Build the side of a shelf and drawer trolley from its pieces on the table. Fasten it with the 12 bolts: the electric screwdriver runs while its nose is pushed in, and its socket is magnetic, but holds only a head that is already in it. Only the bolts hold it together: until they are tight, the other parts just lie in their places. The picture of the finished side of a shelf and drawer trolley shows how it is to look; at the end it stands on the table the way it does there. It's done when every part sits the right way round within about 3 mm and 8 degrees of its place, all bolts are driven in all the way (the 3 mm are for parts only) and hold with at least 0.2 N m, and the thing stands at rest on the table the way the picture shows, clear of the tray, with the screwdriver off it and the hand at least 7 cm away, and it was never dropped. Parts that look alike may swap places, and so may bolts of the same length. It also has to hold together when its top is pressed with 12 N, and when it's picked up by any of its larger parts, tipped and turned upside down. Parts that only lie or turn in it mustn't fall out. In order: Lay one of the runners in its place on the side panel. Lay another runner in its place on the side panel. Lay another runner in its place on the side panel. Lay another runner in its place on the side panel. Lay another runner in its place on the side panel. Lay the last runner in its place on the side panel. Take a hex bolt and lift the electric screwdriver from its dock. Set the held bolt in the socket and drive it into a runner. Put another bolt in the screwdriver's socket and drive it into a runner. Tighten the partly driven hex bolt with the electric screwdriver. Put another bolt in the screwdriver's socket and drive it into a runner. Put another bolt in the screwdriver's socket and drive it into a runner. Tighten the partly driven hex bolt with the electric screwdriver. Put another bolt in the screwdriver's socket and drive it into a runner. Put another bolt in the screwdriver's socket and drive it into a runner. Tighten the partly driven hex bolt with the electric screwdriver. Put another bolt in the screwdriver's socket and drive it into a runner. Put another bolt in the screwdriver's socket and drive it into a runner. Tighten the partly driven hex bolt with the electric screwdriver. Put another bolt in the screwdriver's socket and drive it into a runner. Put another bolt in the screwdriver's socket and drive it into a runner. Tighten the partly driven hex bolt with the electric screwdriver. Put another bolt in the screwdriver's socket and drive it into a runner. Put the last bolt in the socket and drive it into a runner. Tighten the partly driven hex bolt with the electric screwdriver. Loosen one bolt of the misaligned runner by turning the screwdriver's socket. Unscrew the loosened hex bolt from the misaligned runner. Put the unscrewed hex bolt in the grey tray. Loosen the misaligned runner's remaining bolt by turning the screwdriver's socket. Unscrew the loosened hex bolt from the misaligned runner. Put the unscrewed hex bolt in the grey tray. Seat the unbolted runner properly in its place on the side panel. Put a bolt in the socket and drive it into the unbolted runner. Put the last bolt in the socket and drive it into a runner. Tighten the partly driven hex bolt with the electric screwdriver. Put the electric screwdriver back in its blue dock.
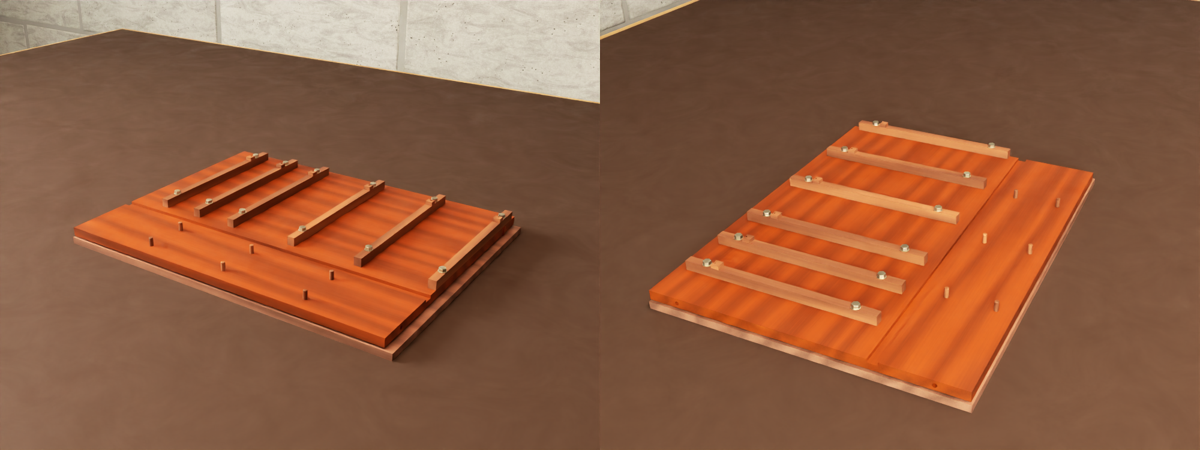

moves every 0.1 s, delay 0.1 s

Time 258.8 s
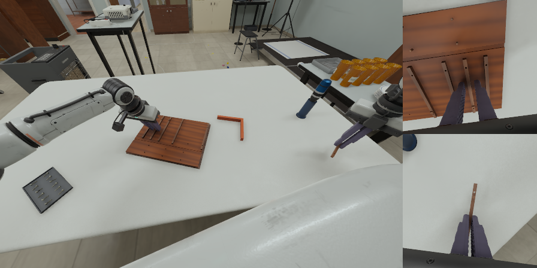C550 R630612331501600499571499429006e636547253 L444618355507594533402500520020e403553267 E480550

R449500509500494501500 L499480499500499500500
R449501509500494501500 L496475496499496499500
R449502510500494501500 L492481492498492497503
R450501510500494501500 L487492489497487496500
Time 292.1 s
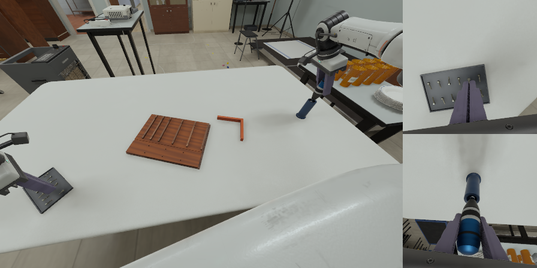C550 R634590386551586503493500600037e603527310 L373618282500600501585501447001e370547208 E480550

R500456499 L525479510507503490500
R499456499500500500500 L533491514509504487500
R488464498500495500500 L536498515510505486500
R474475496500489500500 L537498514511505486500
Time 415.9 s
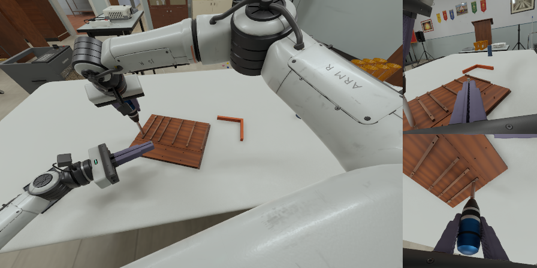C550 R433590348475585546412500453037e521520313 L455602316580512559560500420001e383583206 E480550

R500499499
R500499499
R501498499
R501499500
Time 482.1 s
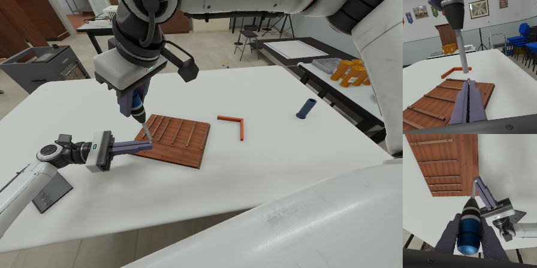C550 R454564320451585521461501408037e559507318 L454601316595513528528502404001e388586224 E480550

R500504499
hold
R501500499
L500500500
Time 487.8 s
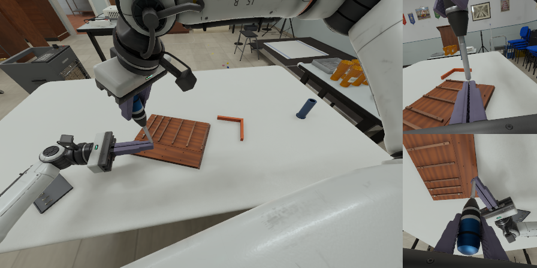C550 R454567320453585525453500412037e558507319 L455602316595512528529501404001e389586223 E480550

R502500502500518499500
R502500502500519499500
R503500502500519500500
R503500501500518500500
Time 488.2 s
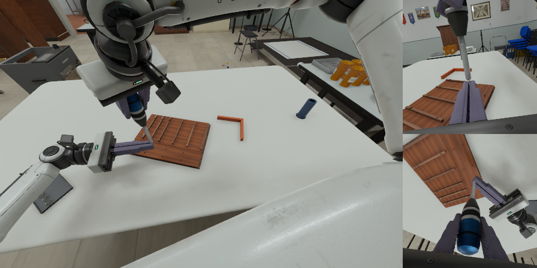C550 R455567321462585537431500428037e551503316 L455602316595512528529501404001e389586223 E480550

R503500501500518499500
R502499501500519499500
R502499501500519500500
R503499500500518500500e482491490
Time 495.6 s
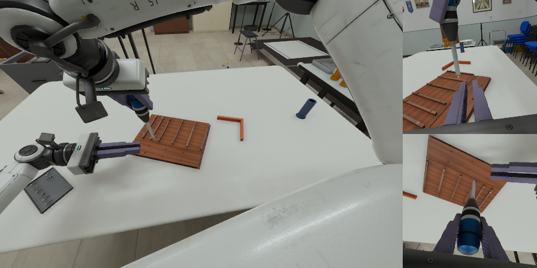C550 R455571330494585553401501487037e531500309 L442602312593522528530495405012e384581220 E480550

R478517530500483500500 L469506493488498513500
R480517526501485501500 L468506494488497513500
R484517520501488501500 L467507493489496513500
R490516512500492501500 L466507492489496513500
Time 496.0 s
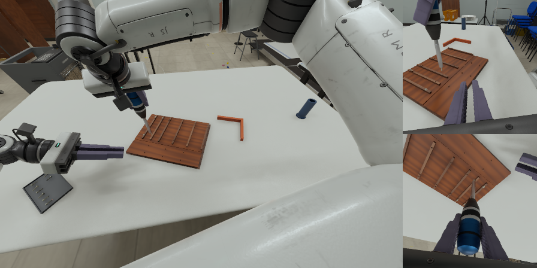C550 R446579343481585549407501463037e531509313 L428604309586544526535484408012e378572219 E480550

R495515505500496500500 L466507491489495513500
R499511501500498500500 L466507492490495514500
L467506492490495514500
L466505493490494513500
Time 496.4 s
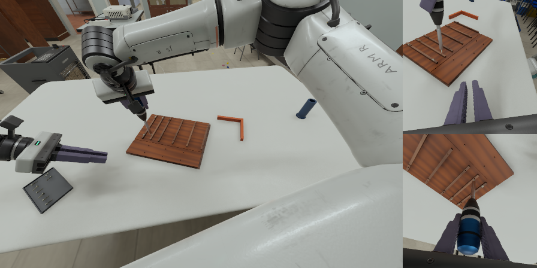C550 R443586346477585548411500455037e530514315 L413607305574564522546477414012e375565217 E480550

L464506492490494513500e495484500
Re499497498 L465505492491494514500
L466505492492493514500
L466505491492493514500
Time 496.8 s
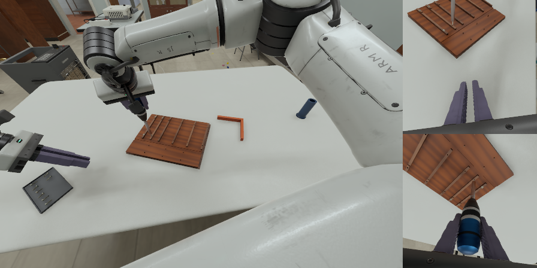C550 R443586346476585547411500455037e531513315 L398609301557580517559475423012e373558217 E480550

R500499500 L466505492492493514500
L467505493492493514500
R500499500 L467505492493492514500
L466504493494492514500
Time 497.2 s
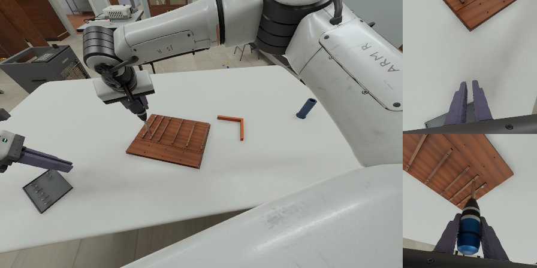C550 R443586346476585547411500455037e530513315 L383610297537592512572479434012e372554218 E480550

L465503492494492515500
L465503492494492515500
L465503492494492514500
L470508493496493512500
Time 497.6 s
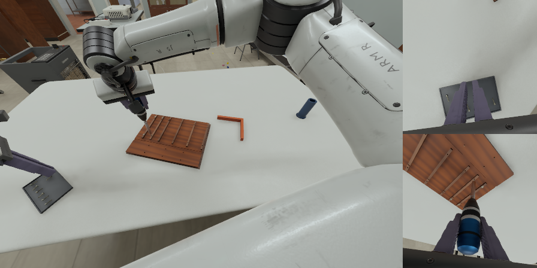C550 R443586346476585547411500455037e530513315 L368612293515599505583490445012e372552218 E480550

L478516494497495510500
L487520496498497507500
L495518499
L499512500
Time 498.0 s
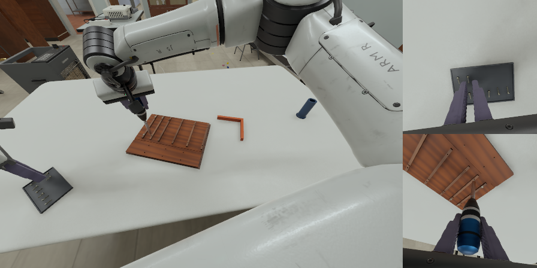C550 R443586346476585547411500455037e530513315 L358618291501600500588500453012e372553218 E480550

L500505500
hold
hold
hold
hold
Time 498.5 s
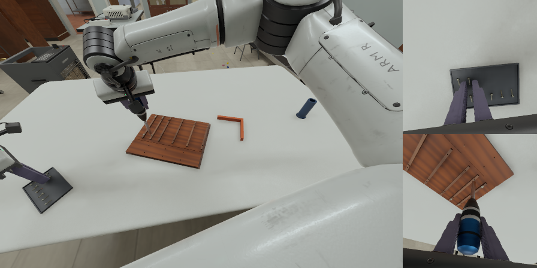C550 R443586346476585547411500455037e530513315 L358621291500600501588500453012e372554219 E480550

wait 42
R500500500 L500503499
R500502501 L499506499e499498499
R499502501 L499506499
R499502500 L499504500500500500488
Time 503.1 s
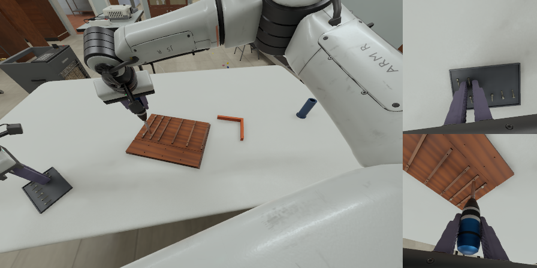C550 R443586347476585547411500455037e530513315 L358622291500600501588500453012e372553218 E480550

L500503500
R502500499
R501500498
R499499498
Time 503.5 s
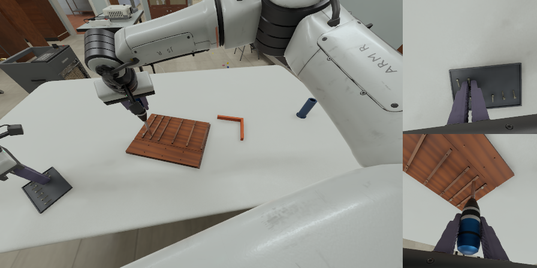C550 R443587346476585548411500455037e530513315 L358623291501600500588500452002e372553218 E480550

R498499499 L500501500
R497499501
R499500501
R501500500
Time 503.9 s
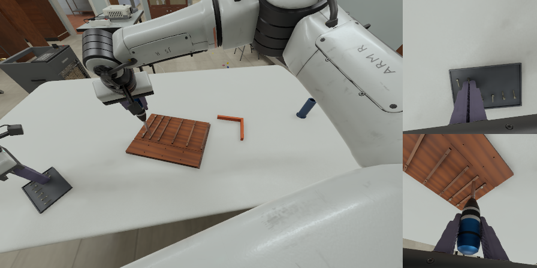C550 R442587346476585548411500455037e529513315 L358623291500600501588500452001e372553218 E480550

R502500500 L500499500
L500497499
L500494500
L500492500
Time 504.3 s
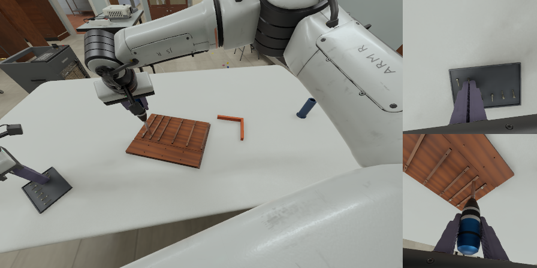C550 R442587346476585547411500455037e530513315 L358622290500600500588500452001e372553218 E480550

L501494500
hold
hold
hold
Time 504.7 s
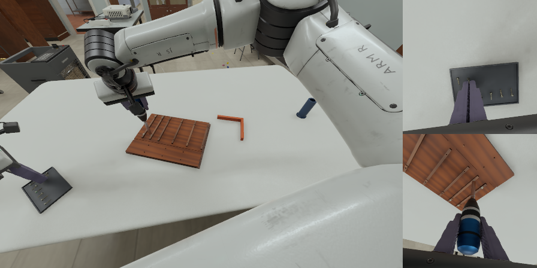C550 R442587346476585547411500455037e530513315 L358620290500600501588500452001e372553218 E480550

hold
L500500500
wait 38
R500501500
R500503500
R501503499
R502502498
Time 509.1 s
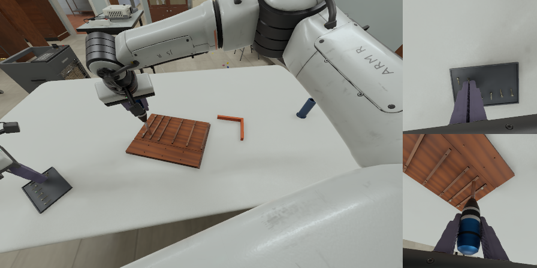C550 R442588346476585548411500455037e530514315 L358620290500600501588500452001e372553218 E480550

R501501498
R499500498
R498500500
R498500502
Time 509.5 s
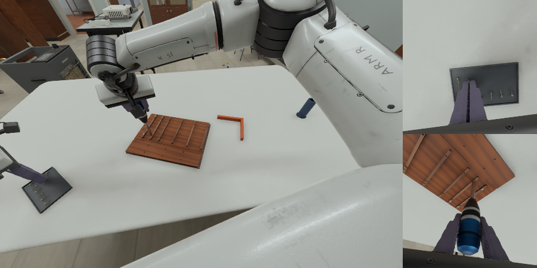C550 R442589346476584548411501455037e530514315 L358620290500600501588500452001e372553218 E480550

R501500502
R503500500
R502500498
R500499497
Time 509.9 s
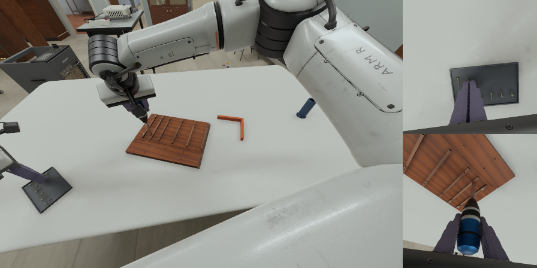C550 R443589346476585548411500455037e530514315 L358620290500600501588500452001e372553218 E480550

R498499498
R497500500
R498500501
R501500501
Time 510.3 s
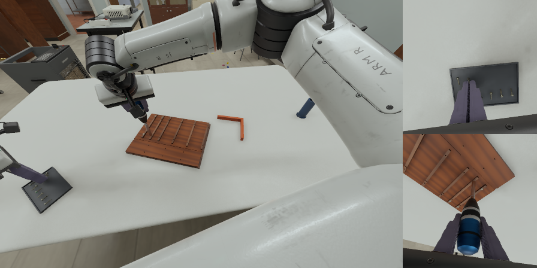C550 R442589346477585548411501455037e529514315 L358620290500600501588500452001e372553218 E480550

hold
hold
hold
hold
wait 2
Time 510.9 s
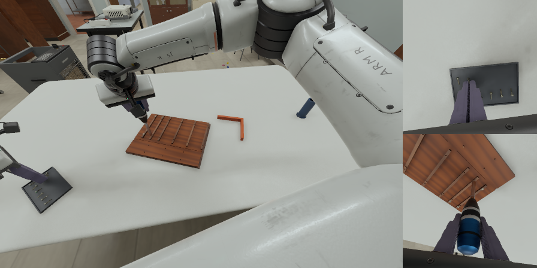C550 R442589346477585548411500455037e530514315 L358620290500600501588500452001e372553218 E480550

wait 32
L500496500
R500502499 L501489501
R500504499 L506481502502501498500
R500506500 L515474503504502495500
R500506500 L525475505506503492500
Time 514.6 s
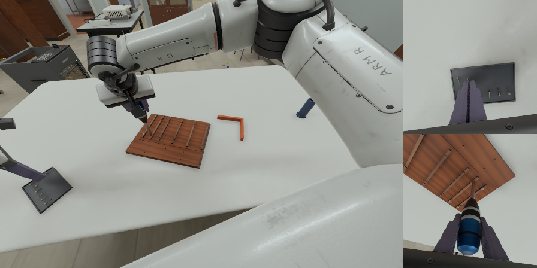C550 R442589346476585548411501455037e530514315 L359615291501600502588500452001e371551218 E480550

L535486509508504488500
R500505500 L540495510509505486500
L541498511511505486500
R500505500 L542498511512505486500
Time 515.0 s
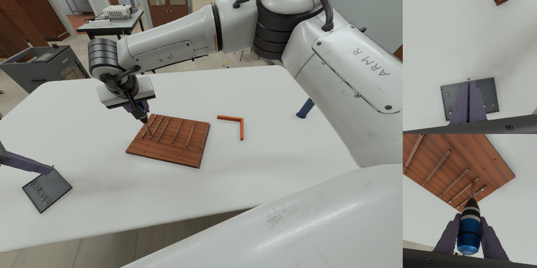C550 R442590346476585548411500455037e530515315 L373608294517598513584493446001e371551213 E480550

L542497511511505486500e500502487
L542497511511505487500
R499505500 L542497510512505487500
L542496510513504487500
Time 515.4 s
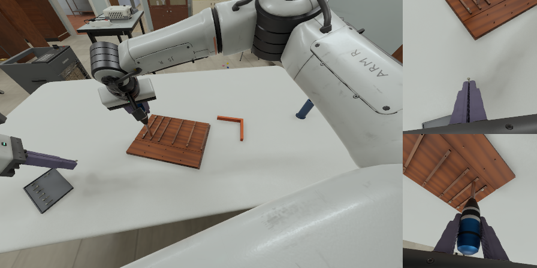C550 R442591346476585548411500455037e529515316 L391609299537589528578487438001e371554208 E480550

R500505500 L541494510513504487500
R500505500 L541494510513504487500
L542495510513504487500
L542495511513504487500
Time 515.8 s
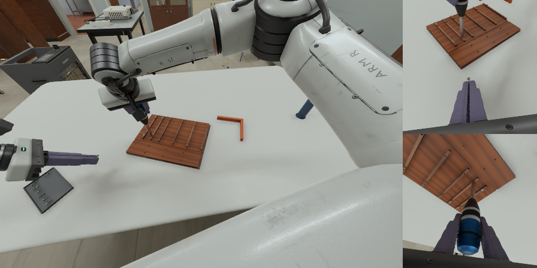C550 R442591346476585548411501455037e529515316 L409607304555573541571486431001e371557203 E480550

L540495510513503488500
L540495510513503488500e504514499
R500505500 L541495510514503488500
L540495509514502488500
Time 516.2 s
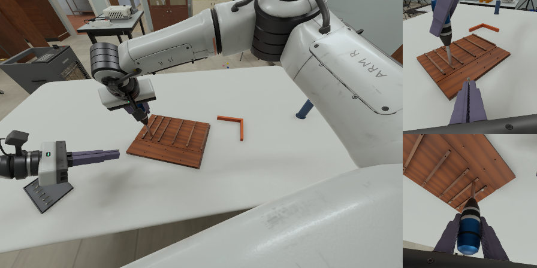C550 R442591347476585548411501455037e529515316 L428605309569552551565489424001e373563203 E480550

L539494508514502488500
L538494508514502489500
L536495508512501490500
L530496507510501492500
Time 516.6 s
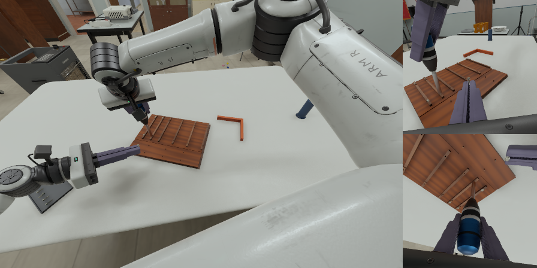C550 R442591346476585548411501455037e529515316 L445603313577527557561496421001e378575204 E480550

L521497505508501494500
R499505500 L512498502505500496500
hold
hold
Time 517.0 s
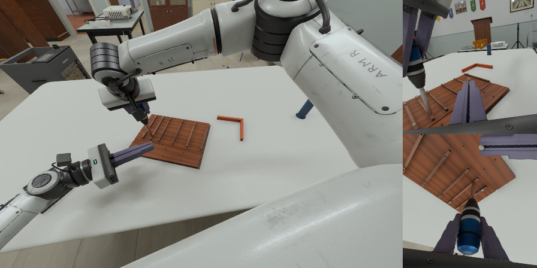C550 R442591346477585548411501455037e529515316 L455602316580512559560500420001e384585205 E480550

R500505499
hold
R500505500
hold
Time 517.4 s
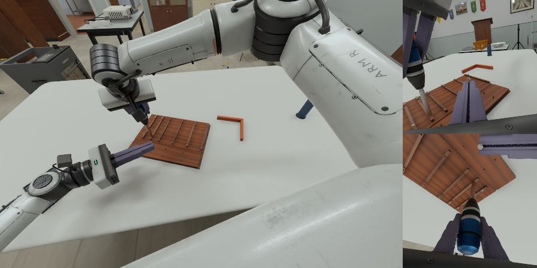C550 R442591346476584548411501455037e529515316 L455602315580512559560500420001e384585205 E480550

R500505500 L500500501
hold
hold
hold
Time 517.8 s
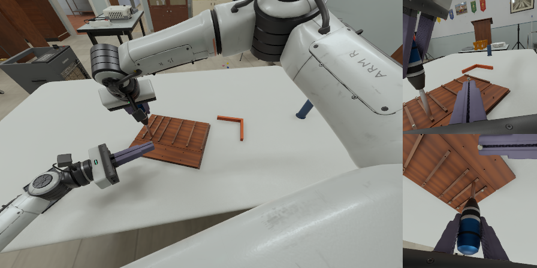C550 R442592346476584548411501455037e529516316 L455602316580512559560500420001e384585205 E480550

hold
R499505500
hold
hold
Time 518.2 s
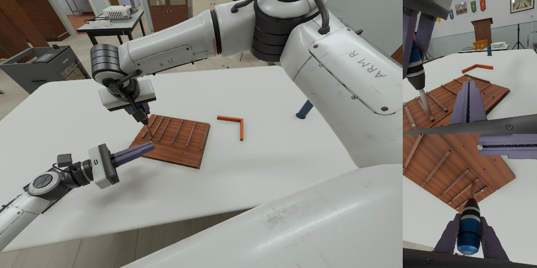C550 R442592346477585548411501455037e529516316 L455602316580512559560500420001e384585205 E480550

R500505500
hold
hold
hold
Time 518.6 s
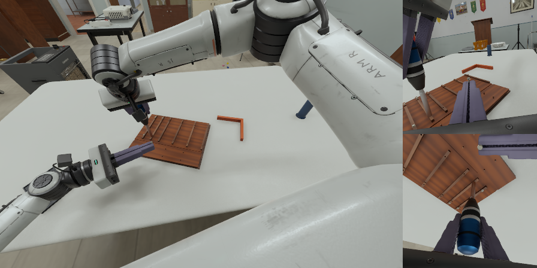C550 R442592346477585548411501455037e529516316 L455602316580512559560500420001e384585205 E480550

hold
hold
hold
hold
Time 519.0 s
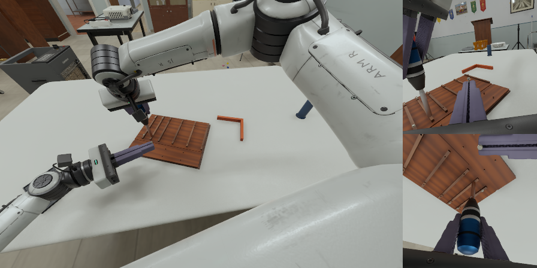C550 R442592346477585548411501455037e529516316 L455602316580512559560500420001e384585205 E480550

hold
hold
hold
hold
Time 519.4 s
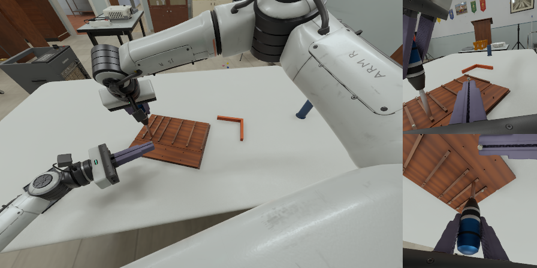C550 R442592346476585548411501455037e529516316 L455602316580512559560500420001e384585205 E480550

hold
hold
hold
hold
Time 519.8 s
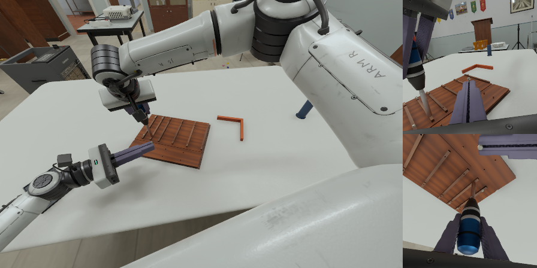C550 R442592346476585548411501455037e529516316 L455602316580512559560500420001e384585205 E480550

hold
hold
hold
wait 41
R500504501498500501500
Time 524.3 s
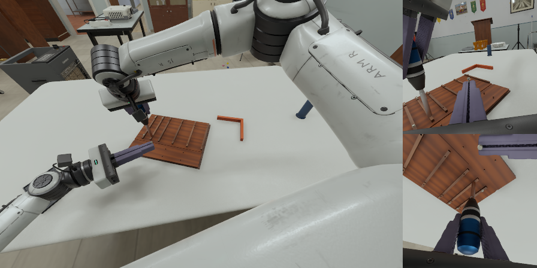C550 R442592346477585548411501455037e529516316 L455602316580512559560500420001e384585205 E480550

R501502505494500502500
R502501510490500503500
R503504512486500503500
R504506513485500504500
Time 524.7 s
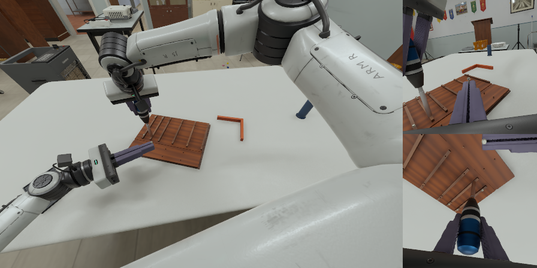C550 R443592349475589538411494455037e531517317 L455602316580512559560500420001e384585205 E480550

R504507513485500504500
R503507512486500503500
R502506510487500503500
R502502507490500502500
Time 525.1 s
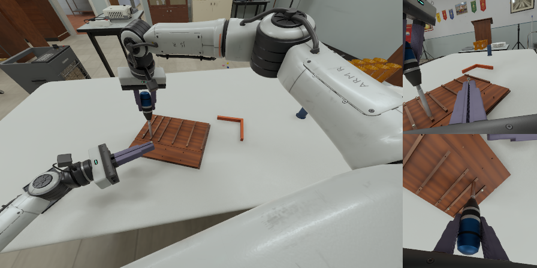C550 R444594355470594518411480458037e534525320 L455602315580512559560500420001e384585205 E480550

R500494502
R500488501500501500500
R502487507505503499500
R505490515509504497500
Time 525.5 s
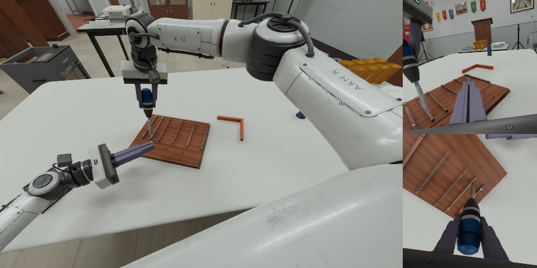C550 R445591357470594514411478460037e532526319 L455602316580512559560500420001e384585205 E480550

R505490521512505496500
R505489523514506496500
R505489524515506496500
R505490522514505496500
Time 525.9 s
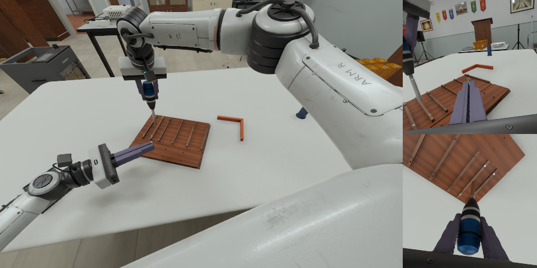C550 R447587367477591535407490465037e531522318 L455602316580512559560500420001e384585205 E480550

R505493519512504496500
R504500515509504497500
R503507509
R502511503502501500500
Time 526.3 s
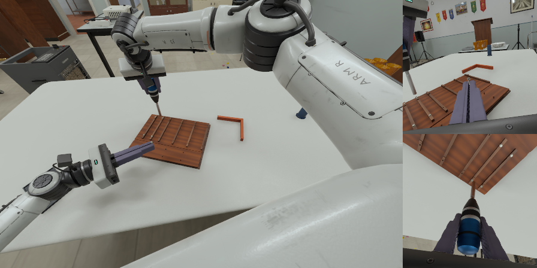C550 R448586375484585550405500470037e528520316 L455602316580512559560500420001e384585205 E480550

R501507500501500500500
hold
hold
hold
R500499500
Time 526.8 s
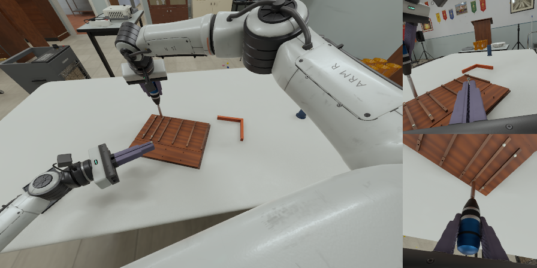C550 R449589375484585551405500470037e528521316 L455602315580512559560500420001e384585205 E480550

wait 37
R501500500
R501501500
R501502500
R501501500
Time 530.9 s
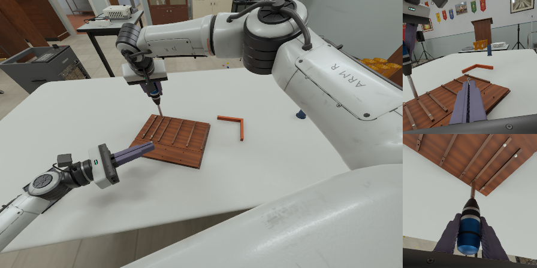C550 R449590375484585551405500470037e528522317 L455602315580512559560500420001e384585205 E480550

R500501500
R500502500
hold
hold
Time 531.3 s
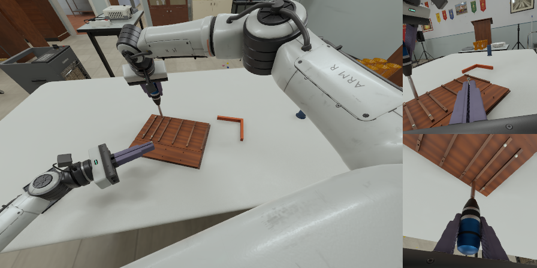C550 R449590376484585551405500470037e528522317 L455602316580512559560500420001e384585205 E480550

hold
hold
hold
hold
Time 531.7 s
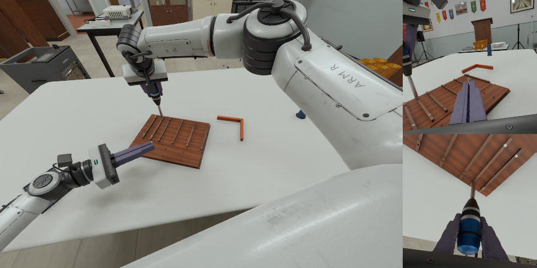C550 R449590376484585551405500470037e528522317 L455602316580512559560500420001e384585205 E480550

hold
hold
hold
hold
